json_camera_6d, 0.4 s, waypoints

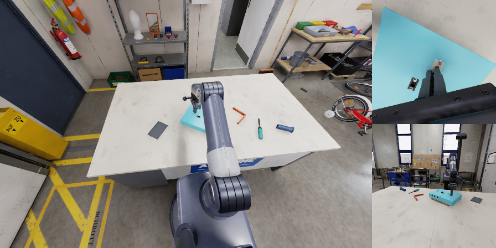R 72 -104 1018, -1 59 80, -29 -77 57, 5. Base. Head -6 54. Camera 842, 0 -59 -81
{"arm": {"position": [0.072, -0.104, 1.018], "rotation": [-0.958, 0.227, -0.174, -0.286, -0.772, 0.568], "gripper": 0.005}, "base": [0.000, 0.000, 0.000], "head": [-0.103, 0.941]}

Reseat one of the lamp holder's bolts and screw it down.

{"arm": {"position": [0.074, -0.104, 1.018], "rotation": [-0.931, 0.291, -0.220, -0.365, -0.753, 0.548], "gripper": 0.015}, "base": [0.000, 0.000, 0.000], "head": [-0.104, 0.941]}
